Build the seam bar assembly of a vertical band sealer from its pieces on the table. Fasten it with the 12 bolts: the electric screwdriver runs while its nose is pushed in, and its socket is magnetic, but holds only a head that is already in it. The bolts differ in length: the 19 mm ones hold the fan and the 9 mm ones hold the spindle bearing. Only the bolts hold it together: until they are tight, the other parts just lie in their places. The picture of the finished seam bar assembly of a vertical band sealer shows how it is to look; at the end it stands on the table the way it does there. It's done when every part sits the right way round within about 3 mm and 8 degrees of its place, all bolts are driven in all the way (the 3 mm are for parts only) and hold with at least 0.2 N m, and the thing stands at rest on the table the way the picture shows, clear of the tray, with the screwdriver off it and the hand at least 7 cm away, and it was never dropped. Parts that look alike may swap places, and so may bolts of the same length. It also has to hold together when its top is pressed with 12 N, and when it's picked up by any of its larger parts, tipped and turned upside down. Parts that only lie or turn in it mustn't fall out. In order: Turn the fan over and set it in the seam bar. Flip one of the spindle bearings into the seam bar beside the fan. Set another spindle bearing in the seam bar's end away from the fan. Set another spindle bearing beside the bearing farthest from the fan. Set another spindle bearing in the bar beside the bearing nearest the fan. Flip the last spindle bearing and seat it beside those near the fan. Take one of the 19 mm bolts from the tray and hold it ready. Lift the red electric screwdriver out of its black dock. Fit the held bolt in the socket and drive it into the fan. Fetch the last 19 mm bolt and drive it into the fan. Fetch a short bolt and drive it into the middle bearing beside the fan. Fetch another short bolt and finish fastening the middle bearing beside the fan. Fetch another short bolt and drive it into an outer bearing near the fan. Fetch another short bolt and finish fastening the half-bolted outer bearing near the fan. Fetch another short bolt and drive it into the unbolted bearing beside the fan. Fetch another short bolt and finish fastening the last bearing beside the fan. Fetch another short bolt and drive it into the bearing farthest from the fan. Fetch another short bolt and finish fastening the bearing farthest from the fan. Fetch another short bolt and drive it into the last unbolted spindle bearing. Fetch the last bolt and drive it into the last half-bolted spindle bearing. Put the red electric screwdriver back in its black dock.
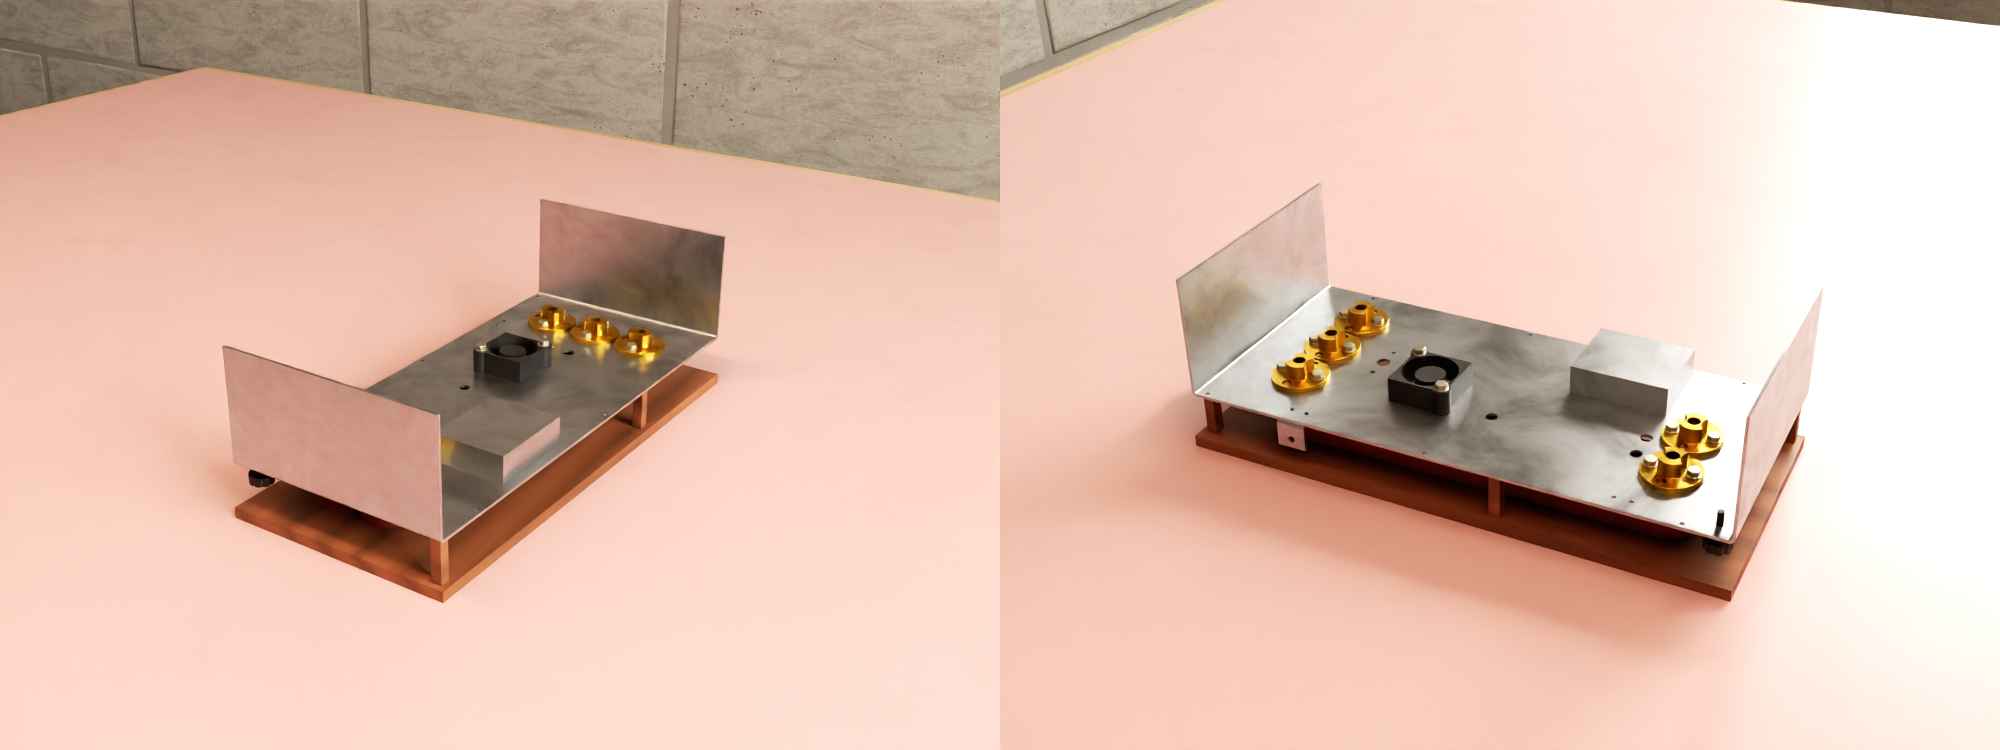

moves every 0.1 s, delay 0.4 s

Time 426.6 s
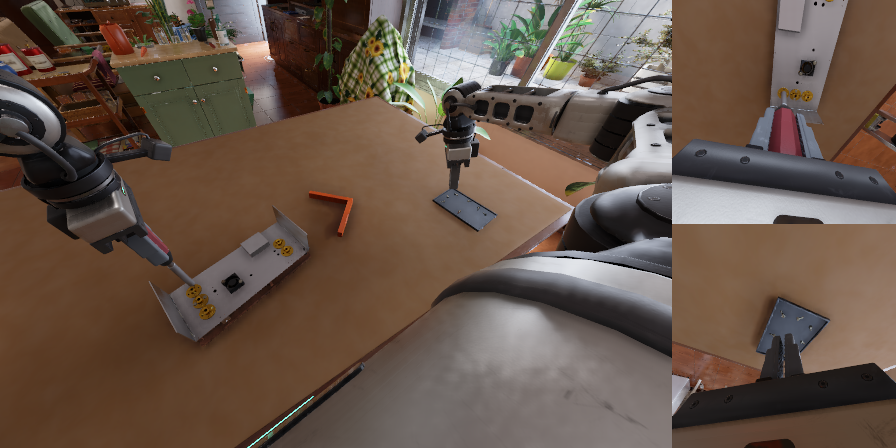C551 R583605369526594480531511594004e596536315 L428578298500600500564500423028e386531239 E467550

hold
R500500500
hold
hold
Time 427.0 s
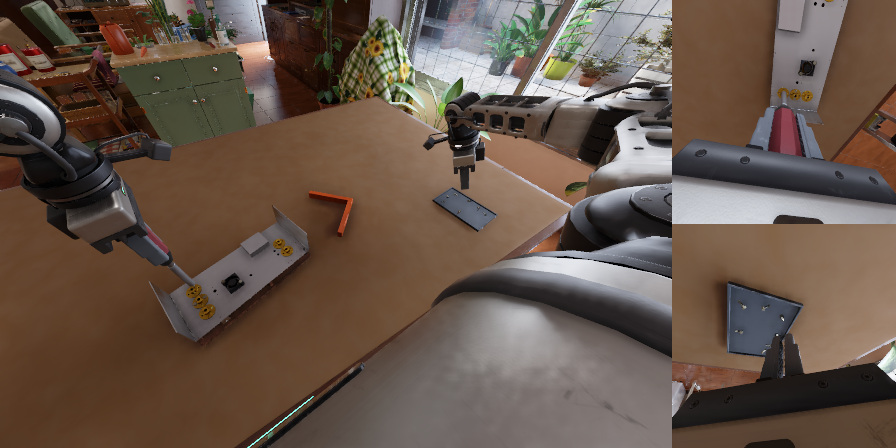C551 R592610374538591485535501594004e594538316 L428578298500600500564500423028e386531239 E467550

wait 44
R500501500 L501500501
R500503501 L501501502
R500506501500499500500 L501503502
R500508501 L501504501
R500509501501499500500 L500504500
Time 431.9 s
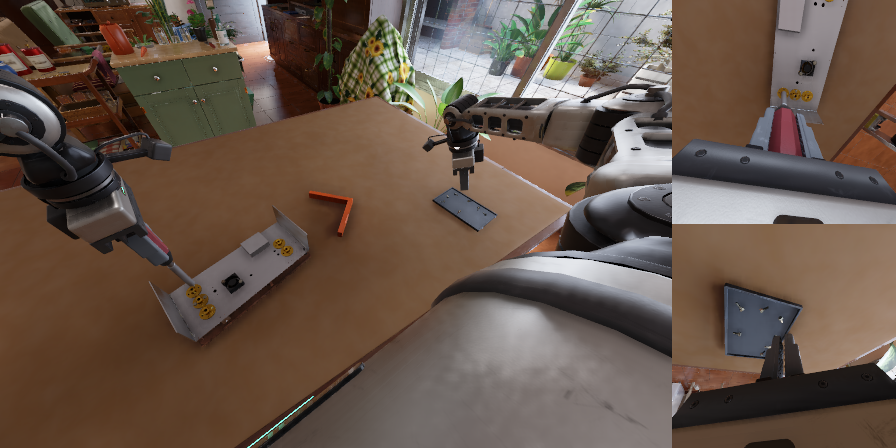C551 R593610374538591485535500594004e594538316 L428578298500600500564500423028e386531239 E467550

R499510500 L500503500
R499509500500499500500 L500503500
R500507500 L500503500
R501505500 L500503500
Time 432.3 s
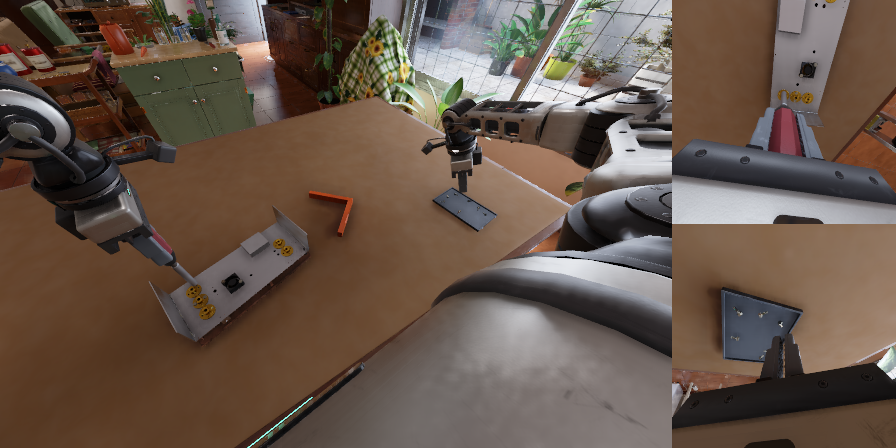C551 R593613374538591486534500594004e593539317 L428580298500600500564500423028e386532240 E467550

R500504500
R499502501 L500501500
R497500501
R495500501
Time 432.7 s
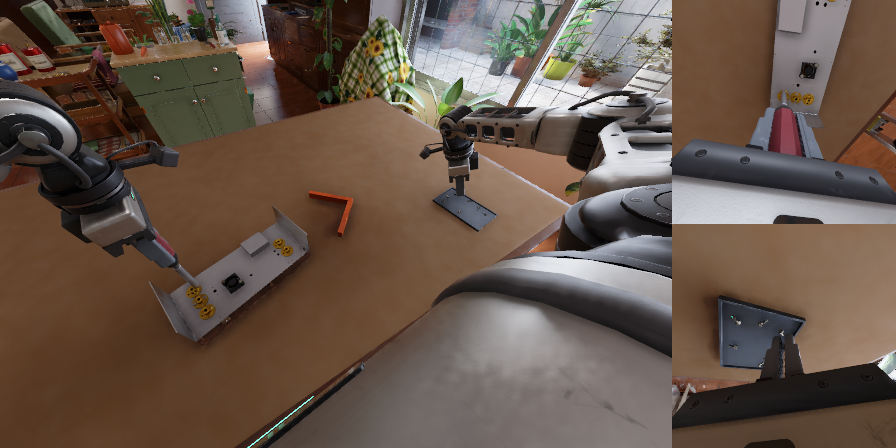C551 R593616374539591486533500594004e592540317 L428581298500600500564500423028e386532240 E467550

R494500502
R495500502
R496500502
R497501501502500506500
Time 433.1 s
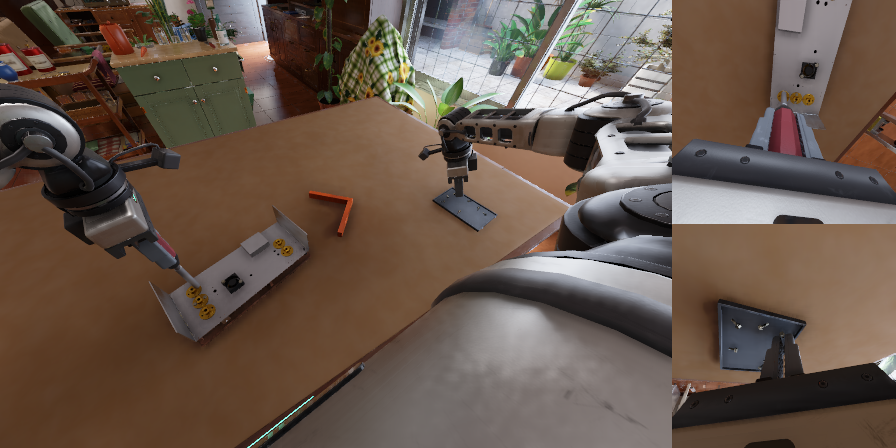C551 R592617374539591486533500594004e592541318 L428582298500600500564500423028e386533240 E467550

R499502500504500513500
R501502499505500517500
R500502500506500518500
R500502500506500518500
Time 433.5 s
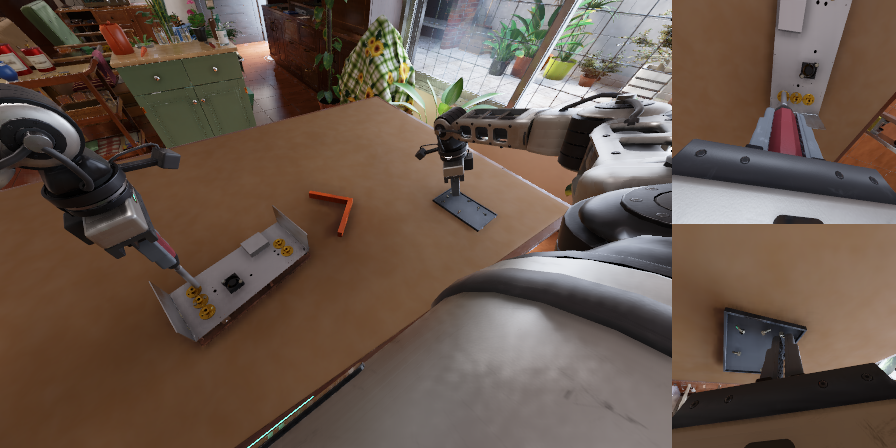C551 R589617375538592487533500594004e590541319 L428582298500600500564500423028e386533240 E467550

R500502500506500517500
R500502500505500512500
R500501500502500505495
hold
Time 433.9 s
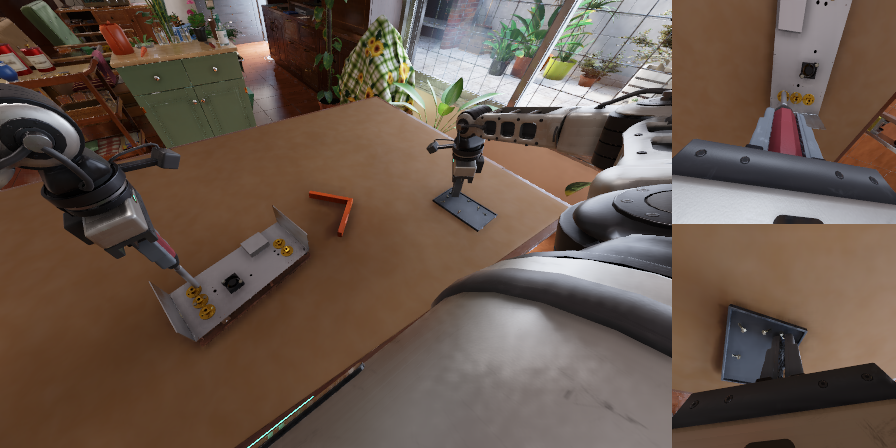C551 R589618375514599495533501594004e597538313 L428582298500600500564500423028e386533240 E467550

hold
hold
hold
hold
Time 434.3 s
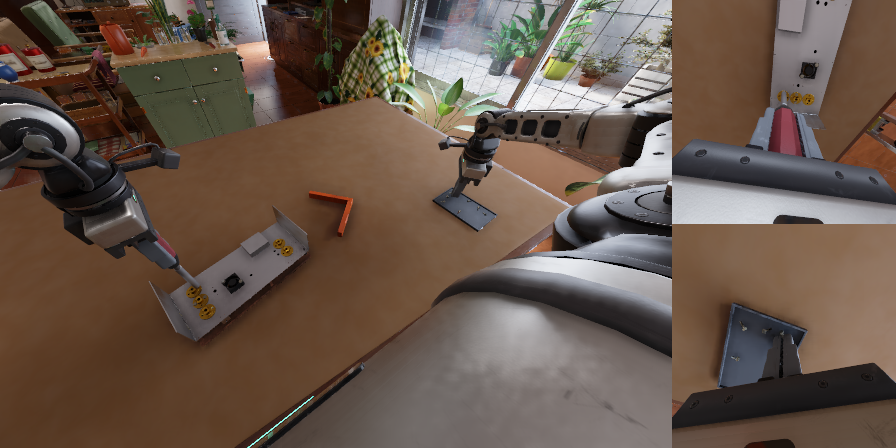C551 R589619375500600500533500594001e601536309 L428582298500600500564500423028e386533240 E467550

hold
Re501505498 Le501515501
hold
hold
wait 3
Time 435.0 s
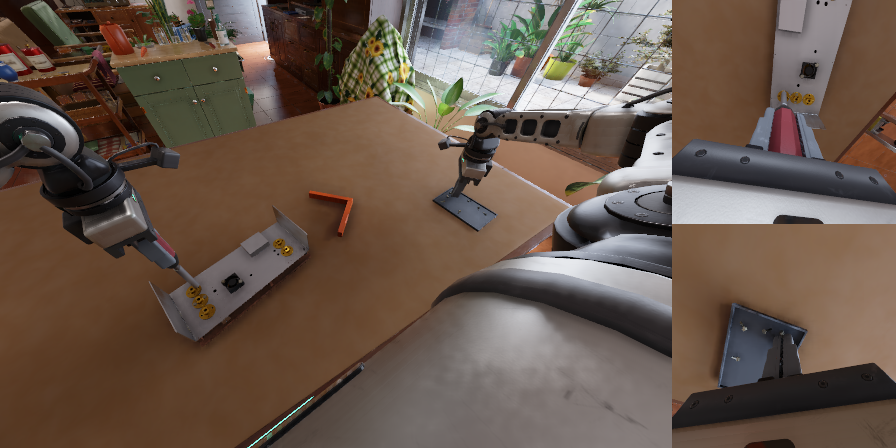C551 R589618375500600500533500594001e601536309 L428582298500600500564500423028e387535240 E467550

hold
hold
hold
hold
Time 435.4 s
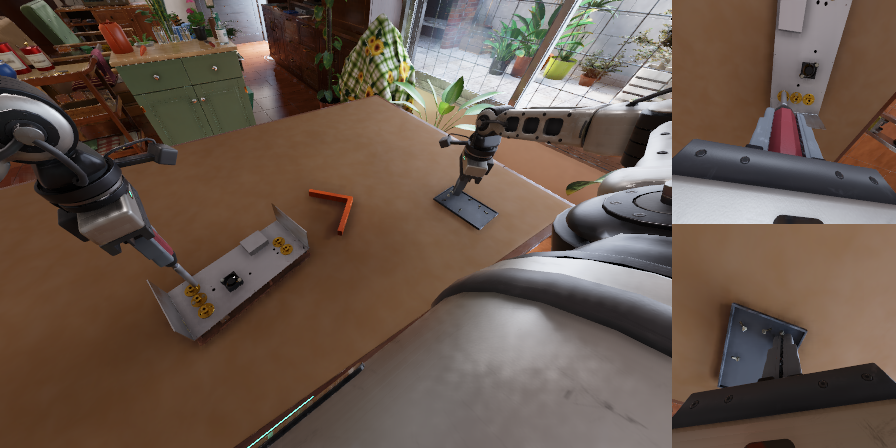C550 R592614377500600500533500594001e603533311 L430577300500600500564500423028e389532242 E467550

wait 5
L500502500
L500505500
L500506500
L500507500
L500507500
hold
hold
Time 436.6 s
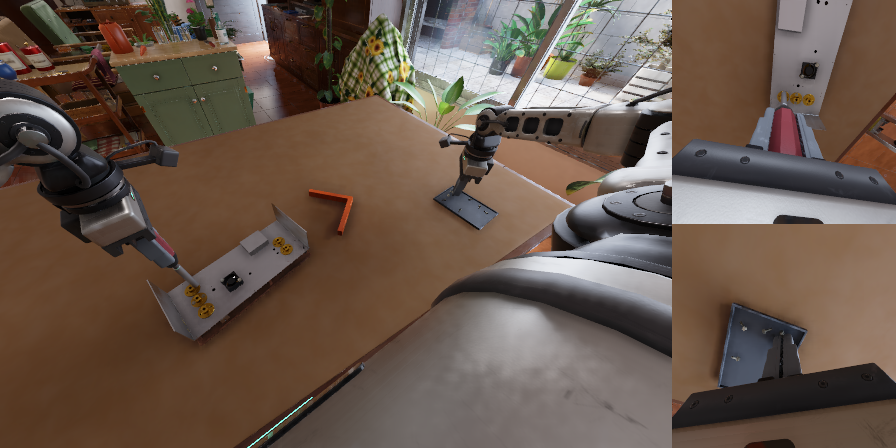C550 R592614377500600500533500594001e603533311 L430578300500600500564500423028e389533242 E467550

hold
hold
hold
L500505500
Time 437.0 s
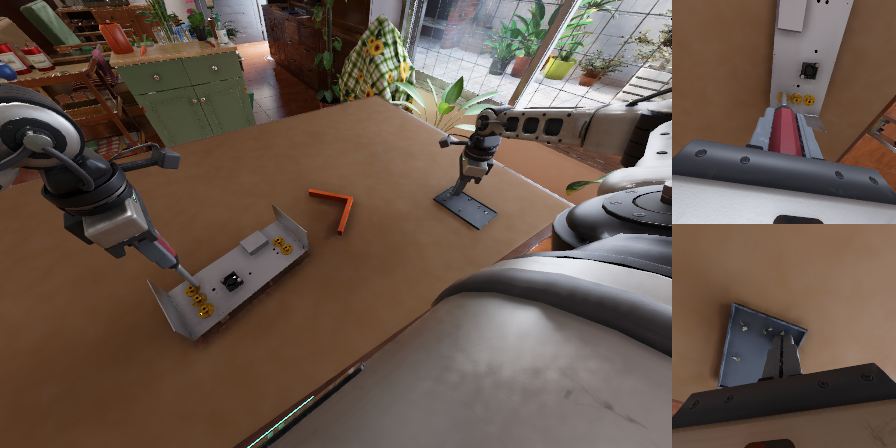C550 R592614377500600500533500594001e603533311 L430579300500600500564500423028e389533242 E467550

L500506500
hold
L500506500
L500506500
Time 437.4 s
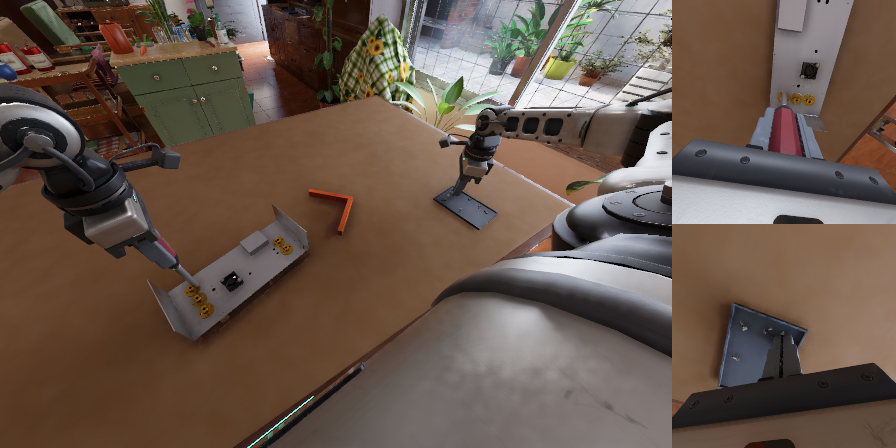C550 R592614377500600500533500594001e603533311 L430579300500600500564500423028e389533242 E467550

hold
L500506500
R500498500 L500507500
R499494499
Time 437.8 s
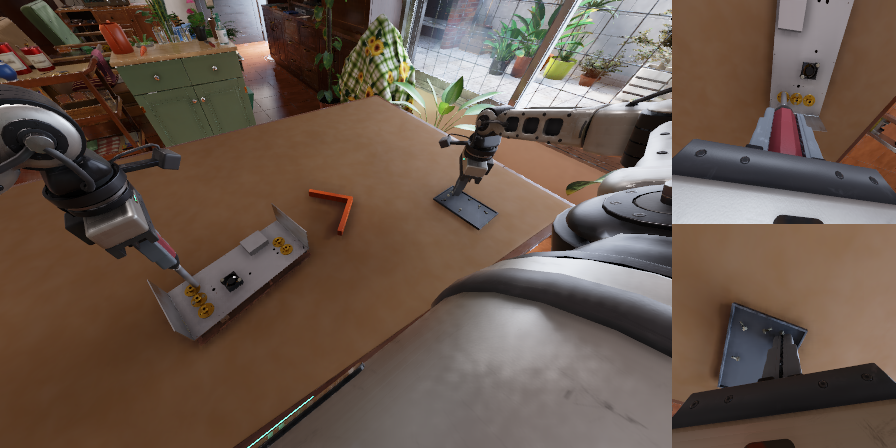C550 R592614377500600500533500594001e603533311 L430579300500600500564500423028e389533242 E467550

R494489496499499502500
R487486492498498504500
R477484485498496507500
R468485478496494511500 L500507500
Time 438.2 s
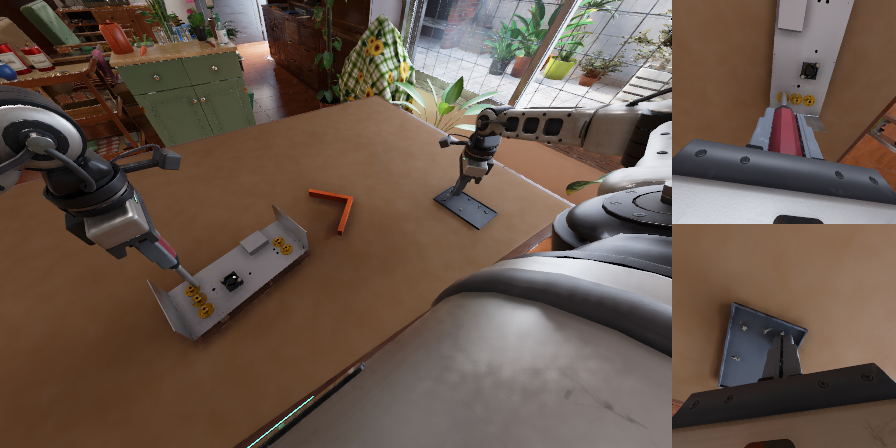C550 R592614377500600500533500594001e603532311 L430579300500600500564500423028e389533242 E467550

R461489472495492514500
R456492469495491516500
R453494467495491516500 L500508500
R453495467495491517500
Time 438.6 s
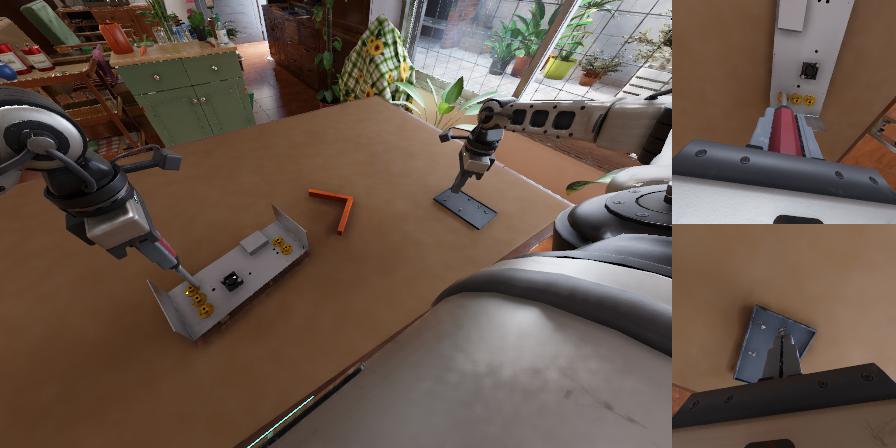C550 R586608373494600498529504596001e605530308 L430580300500600500564500423028e389533242 E467550

R453496467496491518500
R453495467496491518500
R453495467497492518500
R454494467498492518500
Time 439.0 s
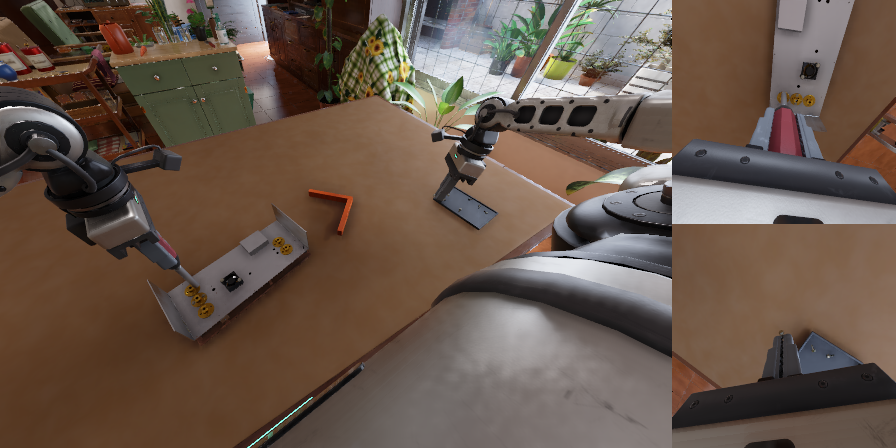C550 R568604360474596489515515598001e608526303 L430580300500600500564500423028e389533242 E467550

R454494467498492518500
R454494467498493518500
R454494467499493518500
R454494468500493519500
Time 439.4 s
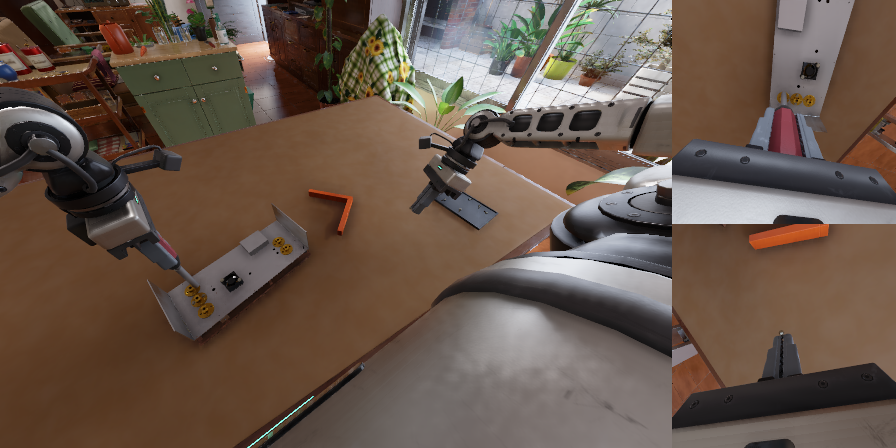C550 R548602346452585480497522598001e610525302 L430580300500600500564500423028e389533242 E467550

R455493468500494519500 L500508500
R455493468500495519500
R455493468500495519500
R455493468500495519500
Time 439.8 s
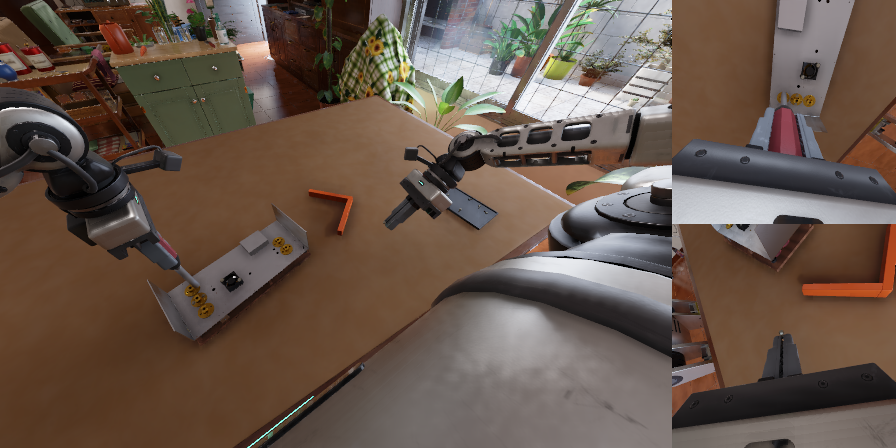C550 R528599331434569472481521596001e609526302 L430580300500600500564500423028e389533242 E467550

R456493469501496518500
R457494470501497517500
R461495474501498514500
R467496480501499510500
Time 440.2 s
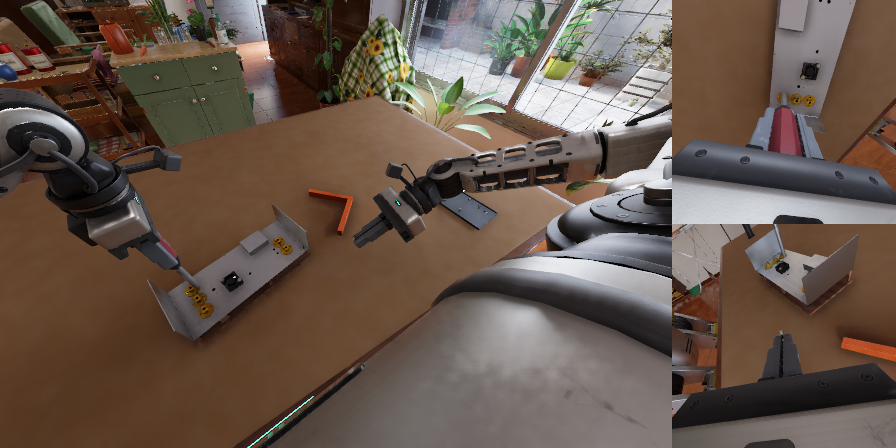C550 R508596317419548466468513594001e606531307 L430580300500600500565500424028e389533242 E467550

R477497487501499505500
R485499492500500502500
R493500497500500501500
hold
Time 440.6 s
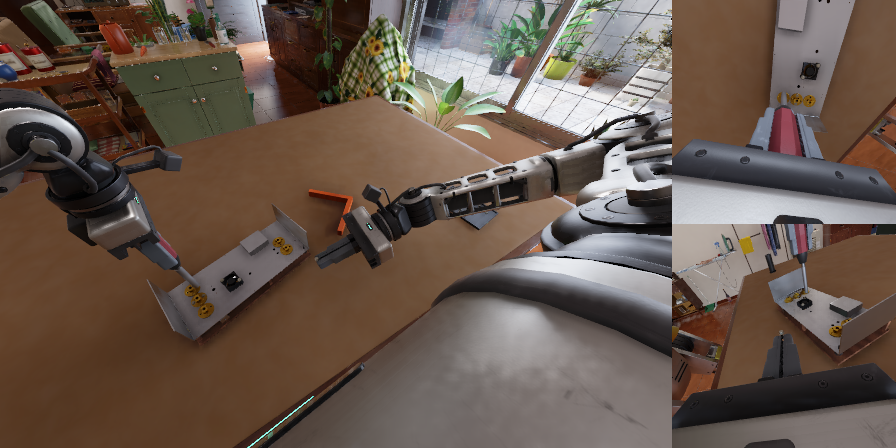C550 R490593304412528462461503592001e599541314 L430580300500600500564500423028e389533242 E467550

R500500501
hold
Re506513489
hold
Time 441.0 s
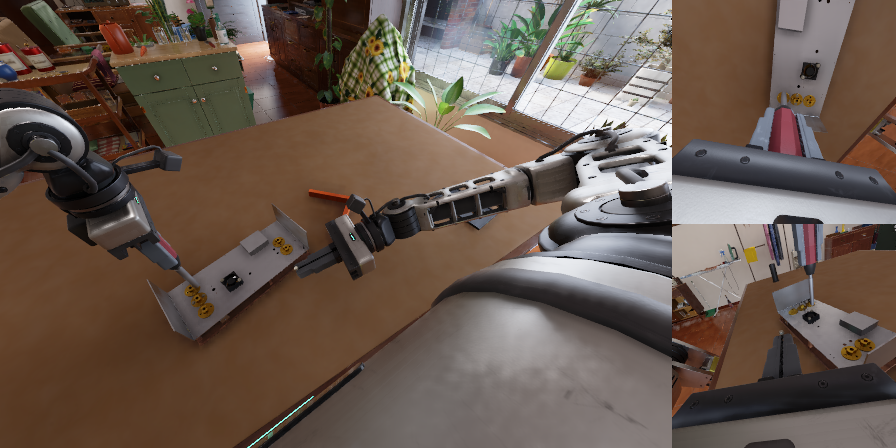C550 R483592300410523462461500592001e595546316 L430580300500600500564500423028e389533242 E467550

hold
hold
hold
hold
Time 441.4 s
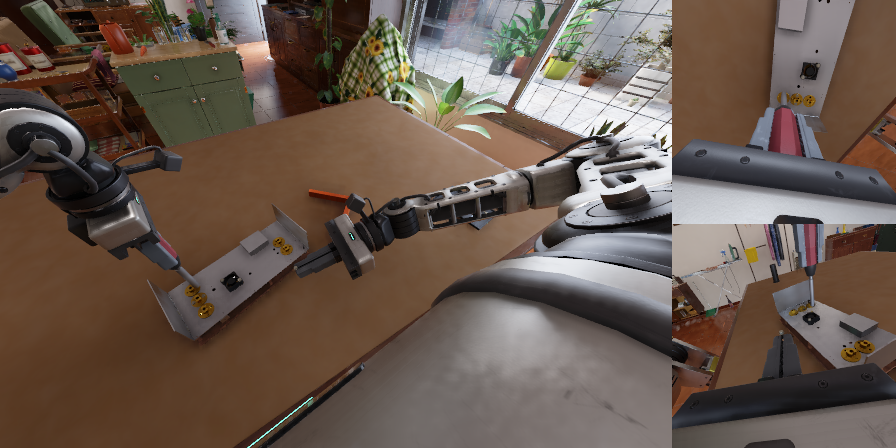C550 R483592300411523462461500592001e596548315 L430580300500600500564500423028e389533242 E467550

L500507500
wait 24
L500505500
L500500500
L501493500
L504489500501499500500
L509483500501496500500
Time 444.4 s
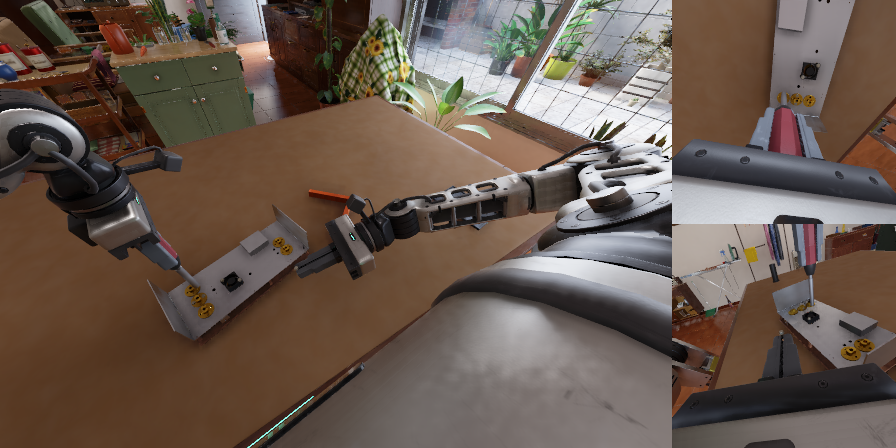C550 R483592300411523462461500592001e597549313 L430580300500600500564500423028e389534242 E467550

L516480499500493500500
L522480499500490500500
L529483499500487500500
L534485499500485500500
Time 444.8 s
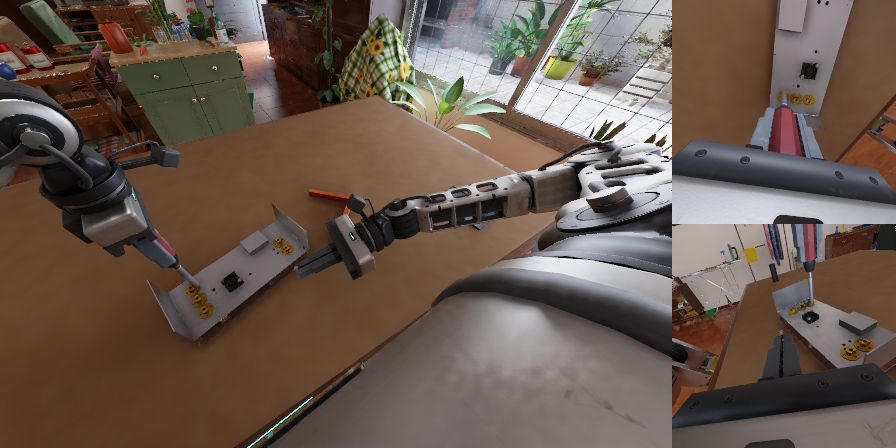C550 R483592300411523462461500592001e597549313 L431578300500600500565500424028e389532242 E467550

L535487499500483500500
L536488499500483500500
L536488499500483500500
L536488499500483500500
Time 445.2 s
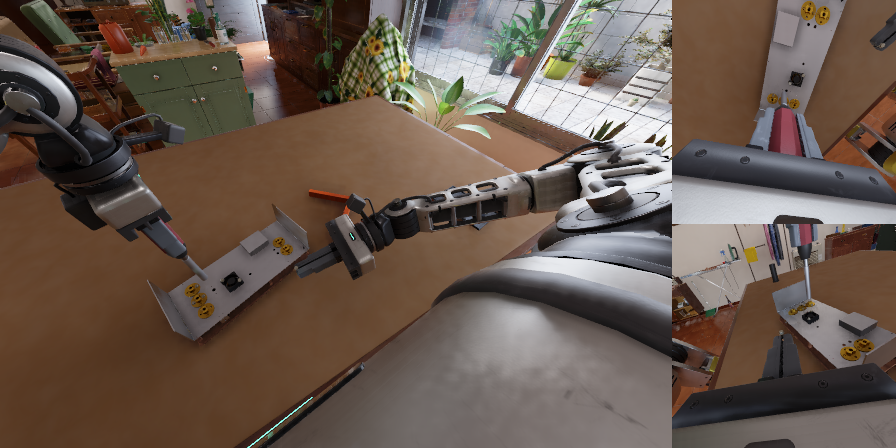C550 R483592300411523462461500592001e597549313 L440570300500600500575500434028e392528247 E467550

L535489499500483499500
L536489499501483499500
L536490499501483500500
L535491499500484500500
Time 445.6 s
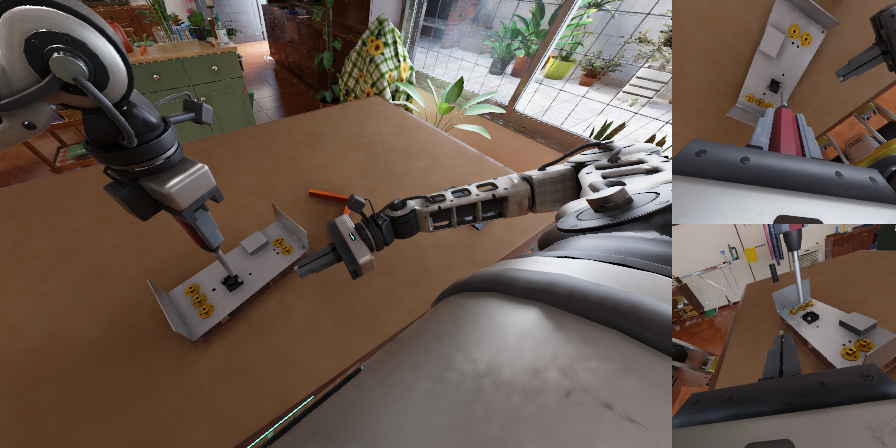C550 R483592300411523462461500592001e597549313 L456564299499600500589501455028e400525256 E467550

L530494499500486500500
L524496499500490500500
L517499500500493499500
L510500500
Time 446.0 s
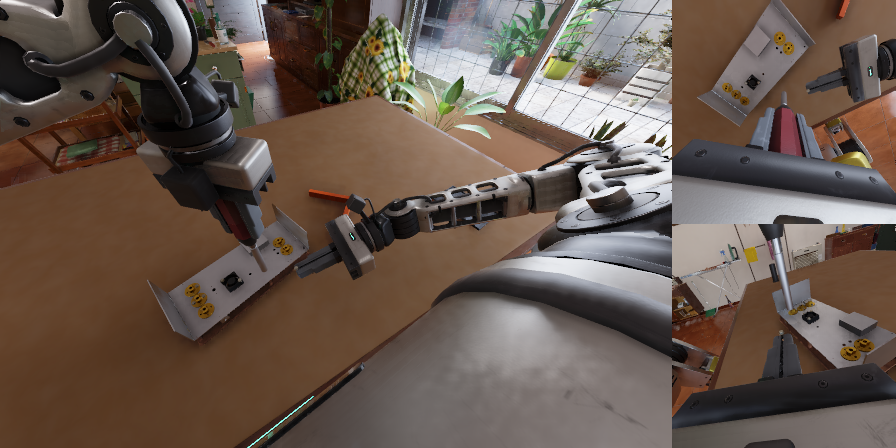C550 R483592300411523462461500592001e597549313 L471560299500600501598501479028e410521264 E467550

L504500500500499500500
hold
hold
hold
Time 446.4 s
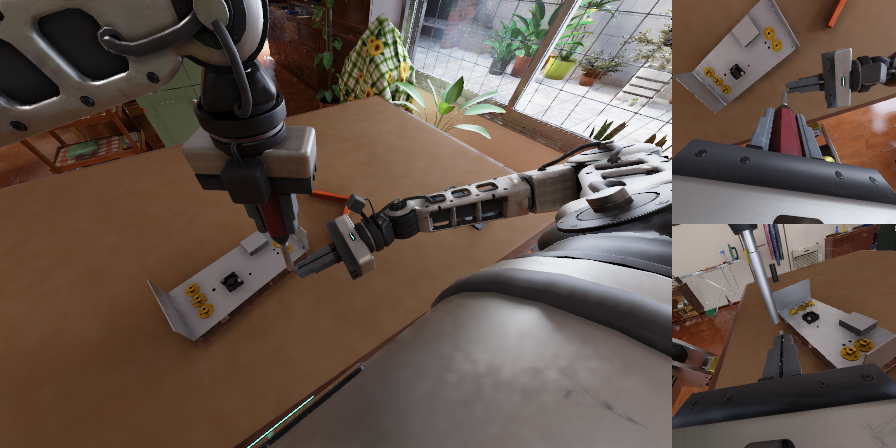C550 R483592300411523462461500592001e597549313 L482558298500600500600500495028e418518268 E467550

hold
hold
hold
hold
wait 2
